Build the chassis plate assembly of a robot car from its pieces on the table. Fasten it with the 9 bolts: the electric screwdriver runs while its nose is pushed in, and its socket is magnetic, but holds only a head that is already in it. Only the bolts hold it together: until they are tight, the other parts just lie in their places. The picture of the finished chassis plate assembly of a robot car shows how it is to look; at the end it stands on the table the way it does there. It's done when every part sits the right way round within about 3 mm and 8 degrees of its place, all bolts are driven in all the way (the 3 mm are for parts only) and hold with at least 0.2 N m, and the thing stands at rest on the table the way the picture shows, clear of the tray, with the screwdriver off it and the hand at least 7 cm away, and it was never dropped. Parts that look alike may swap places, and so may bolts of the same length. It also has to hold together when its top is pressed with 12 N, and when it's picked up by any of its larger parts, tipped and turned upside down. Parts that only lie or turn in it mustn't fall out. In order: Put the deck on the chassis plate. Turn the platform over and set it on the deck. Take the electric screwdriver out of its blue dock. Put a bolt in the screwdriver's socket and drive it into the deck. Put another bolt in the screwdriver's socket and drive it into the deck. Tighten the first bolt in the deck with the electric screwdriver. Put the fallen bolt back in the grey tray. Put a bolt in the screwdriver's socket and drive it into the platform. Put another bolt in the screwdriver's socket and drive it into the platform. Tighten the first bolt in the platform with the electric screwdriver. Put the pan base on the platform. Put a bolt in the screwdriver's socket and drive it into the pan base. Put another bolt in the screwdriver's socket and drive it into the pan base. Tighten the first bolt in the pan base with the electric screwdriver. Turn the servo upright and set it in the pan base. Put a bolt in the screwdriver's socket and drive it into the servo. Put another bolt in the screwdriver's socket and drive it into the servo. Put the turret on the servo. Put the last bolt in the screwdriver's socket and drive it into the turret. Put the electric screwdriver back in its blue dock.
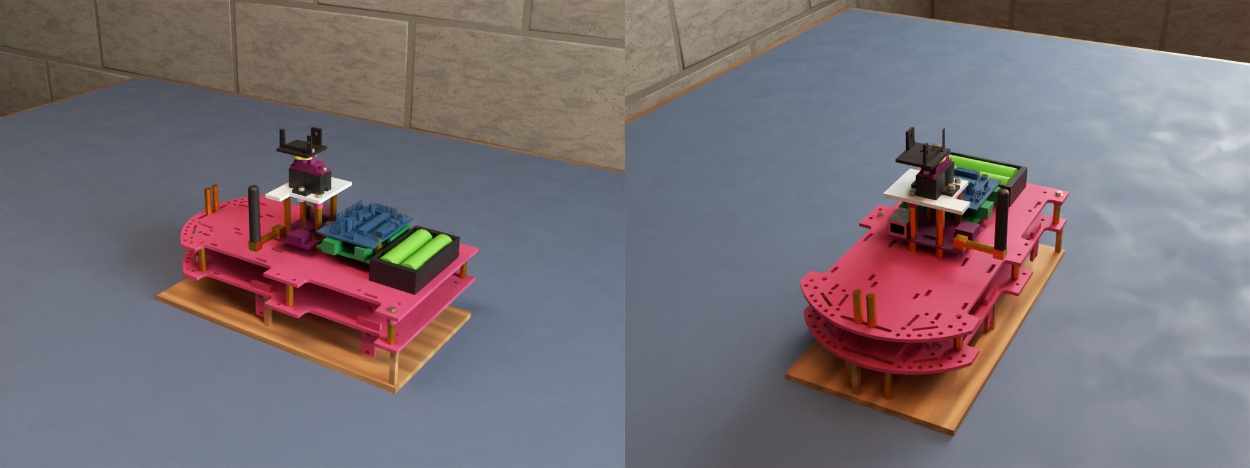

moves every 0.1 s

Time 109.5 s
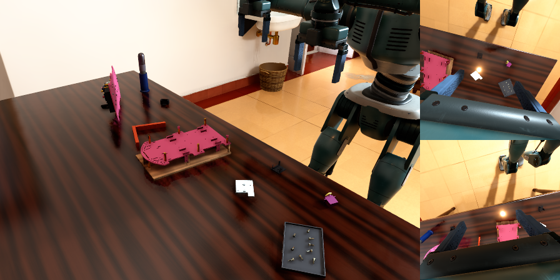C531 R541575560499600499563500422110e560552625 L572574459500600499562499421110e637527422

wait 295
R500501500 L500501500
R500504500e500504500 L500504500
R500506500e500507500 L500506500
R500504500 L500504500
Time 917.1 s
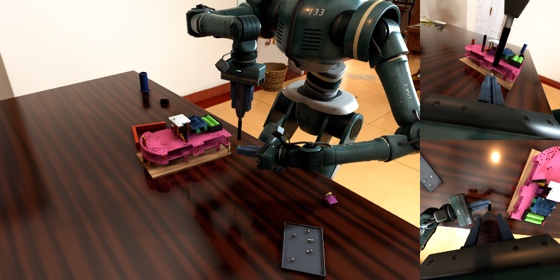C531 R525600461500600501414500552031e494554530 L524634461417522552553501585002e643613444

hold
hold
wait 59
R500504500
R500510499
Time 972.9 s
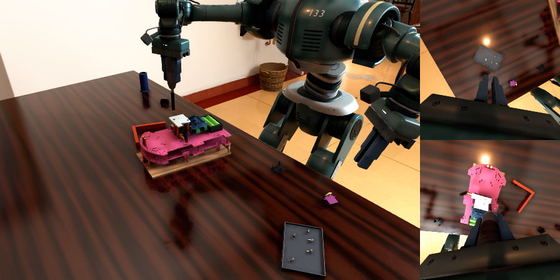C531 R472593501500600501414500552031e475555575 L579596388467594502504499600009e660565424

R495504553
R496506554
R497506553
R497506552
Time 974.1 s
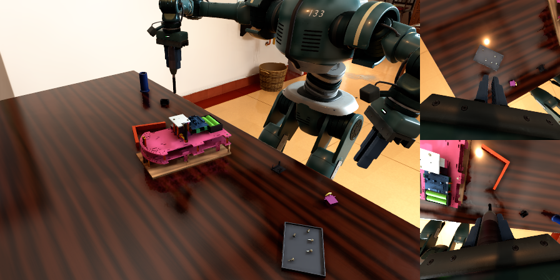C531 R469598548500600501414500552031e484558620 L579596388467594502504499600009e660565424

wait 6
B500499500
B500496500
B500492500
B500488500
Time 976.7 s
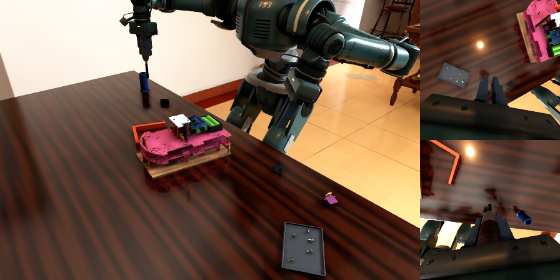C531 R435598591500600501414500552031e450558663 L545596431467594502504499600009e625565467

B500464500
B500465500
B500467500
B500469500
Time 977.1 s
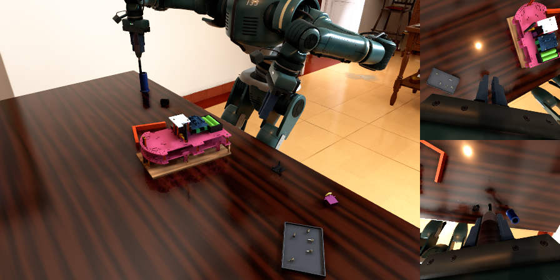C531 R425598603500600501414500552031e441558675 L535596443467594502504499600009e616565479

B500472500
B500474500
B500477500
B500480500
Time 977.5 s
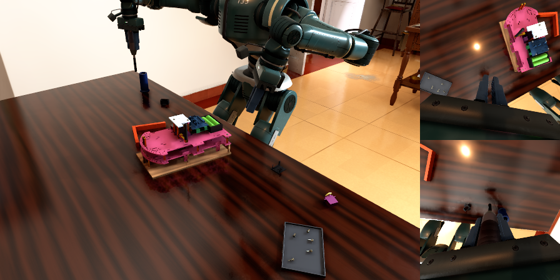C531 R418598612500600501414500552031e434558684 L528596452467594502504499600009e609565488

B500484500
B500488500
B500491500
B500495500
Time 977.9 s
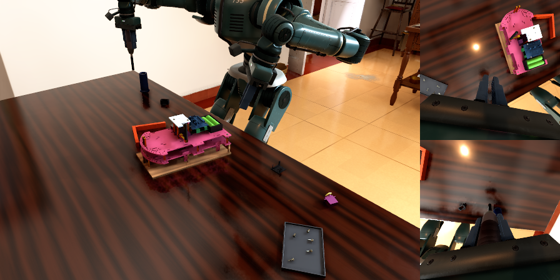C531 R415598616500600501414500552031e430558689 L524596457467594502504499600009e605565492

hold
hold
hold
hold
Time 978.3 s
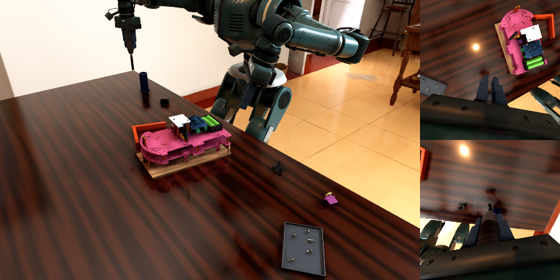C531 R414598616500600501414500552031e430558689 L524596457467594502504499600009e605565493

hold
hold
hold
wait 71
R499499500 L500500501500501500524
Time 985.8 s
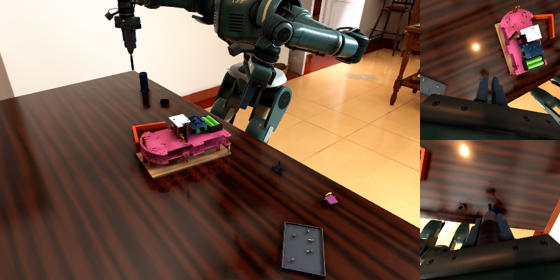C531 R414598616500600501414500552031e430558689 L524596457467594502504499600011e605565493

R492499502 L496503508498505500500
R483499505 L492506517496510500500
R473499508 L486510528494517500500
R467498510 L481514537492523500500
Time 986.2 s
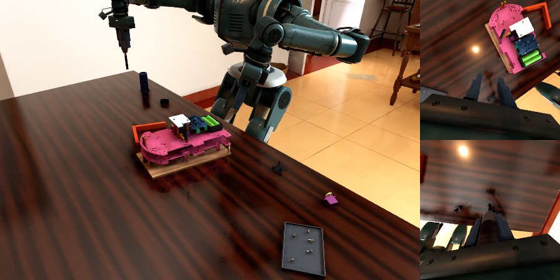C531 R406598619501600501414500552031e430558689 L520599466468595502523506597033e606565493

R467498510 L478516543491526500500
R472498509 L478516546491528499500
R479498507 L477516547491529499500
R486498504 L476516547490529500500
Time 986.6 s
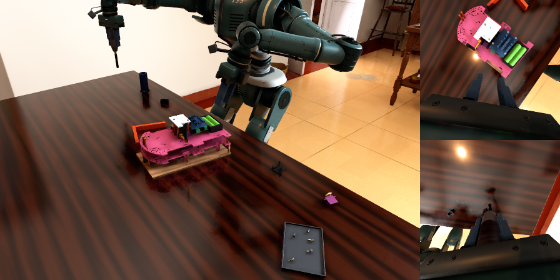C531 R395598622501600501414500552031e429558688 L510606486469595501561518577033e601570492

R493498502 L477517547490529500500
L477517547491529500500
L476517547491529500500
L476516546491529500500
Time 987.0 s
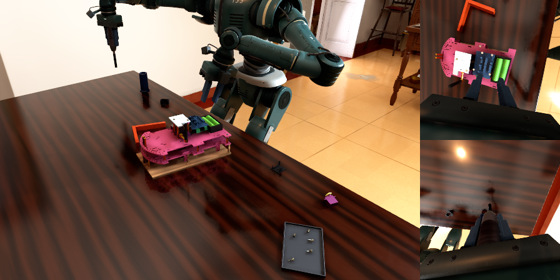C531 R394598623500600501414500552031e429558687 L500614506470595501587527541033e589581490

L476516546491529500500
L476517547491529500500
L477517547491529500500
L477516546491528500500
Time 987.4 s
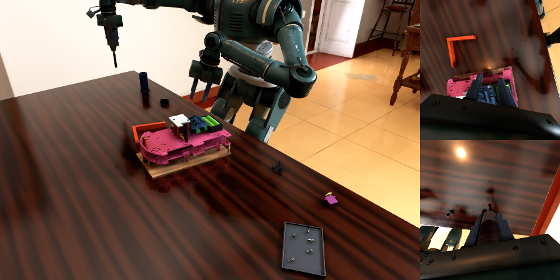C531 R394598623500600501414500552031e429558687 L489621526471596501596529497033e571590491

L477516547492529500500
L477517547492529500500
L477517546491529500500
L477516546491529500500
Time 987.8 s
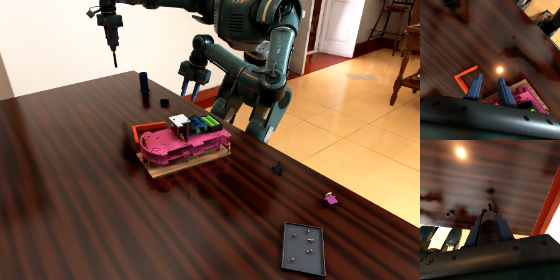C531 R394598623500600501414500552031e429558687 L479628546472596500584525453033e551596496

L477516546492529500500
L477516546492529500500
L477516546492529500500
L477516546492529500500
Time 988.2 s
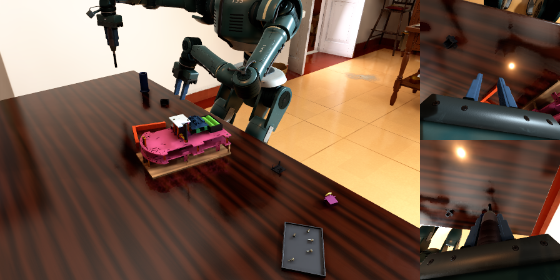C531 R394598623500600501414500552031e429558687 L469635566472596501556517419033e532598506

L477516546492529500500e462500530
L477516546492529500500
L478515545493528500500
L479514543494527501500
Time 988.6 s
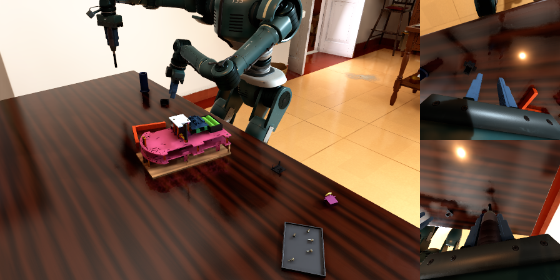C531 R394598623500600501414500552031e429558687 L459642586473596501517506402033e516596520

L482513537495523501500
L485511530495518500500e483498527
L489507521497513500500
L493504513498508500500
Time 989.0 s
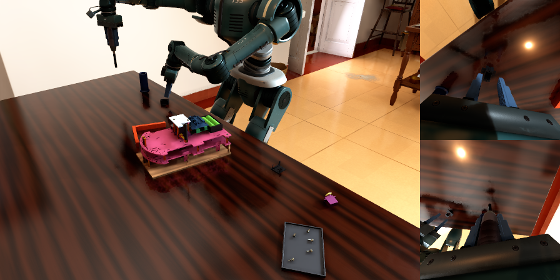C531 R394598623500600501414500552031e429558687 L453646597474596501491499400033e507594532

L497502506499504500500
hold
hold
hold
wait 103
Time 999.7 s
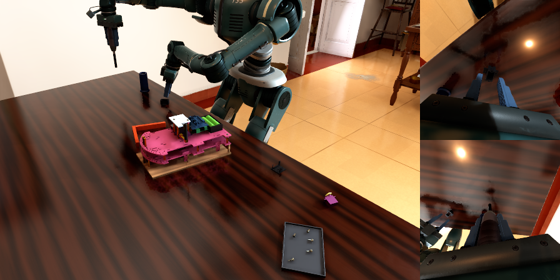C531 R394598623500600501414500552031e429558687 L453647598474596501489499401033e506594533

L499503500
L497510500
L496515500501501500500
L496515499
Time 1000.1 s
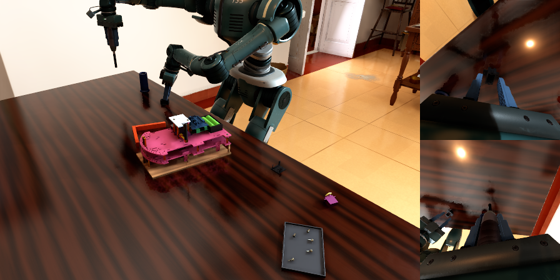C531 R394598623500600501414500552031e429558687 L451651598474596502489499401033e507595534

L497512500
L497510501
L498508500
hold
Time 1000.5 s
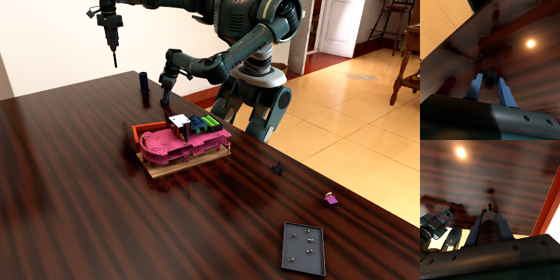C531 R394598623500600501414500552031e429558687 L450655598474596502489499401033e507597535

hold
L500499500500500500467
hold
hold
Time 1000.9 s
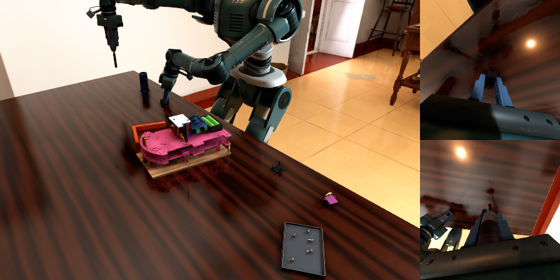C531 R394598623500600501414500552031e429558687 L450655598474596502489499401019e507597535

L500500500
hold
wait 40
L500494500
L500485500
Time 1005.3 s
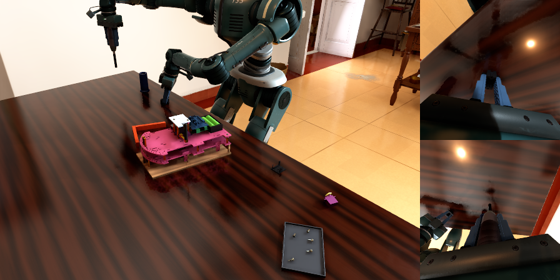C531 R394598623500600501414500552031e429558687 L450654598474596503489499401018e507596535

L500472500e496491497
L500461500
L500454500
L500451500
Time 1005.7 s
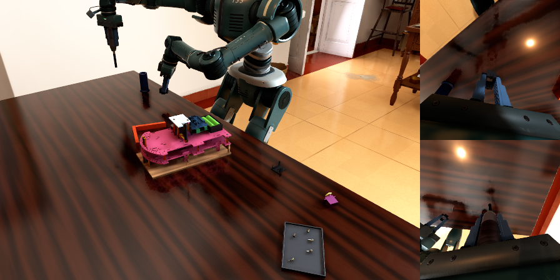C531 R394598623500600501414500552031e429558687 L450639598474596503489500401018e504590533

L500454500e492482499
L500461500
L500471500
L500480500
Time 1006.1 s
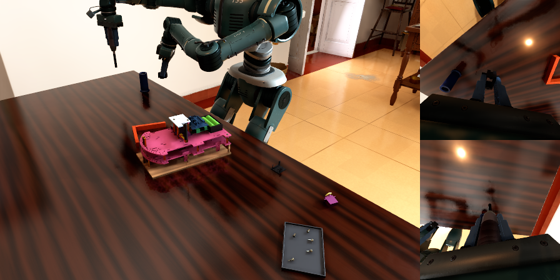C531 R394598623500600501414500552031e429558687 L450622598474596503489499401018e501583533

L500489500
L500496500
hold
hold
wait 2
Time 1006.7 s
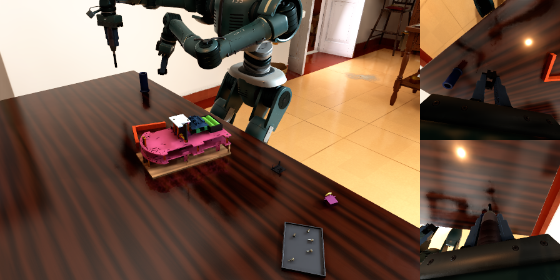C531 R394598623500600501414500552031e429558687 L450619598474596503489499401018e501581533

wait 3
B500502500
B500505500
B500508500
R501499499 B500512500
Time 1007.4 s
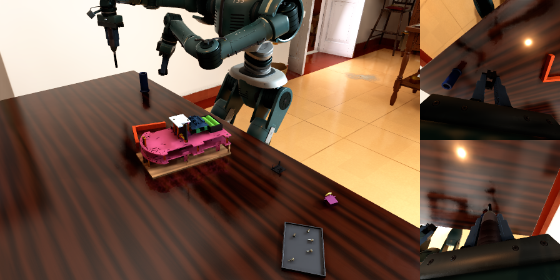C531 R395598621500600501414500552031e430558686 L451619597474596502489499401018e502581531

B500516500
B500520500
B500523499
B500525499
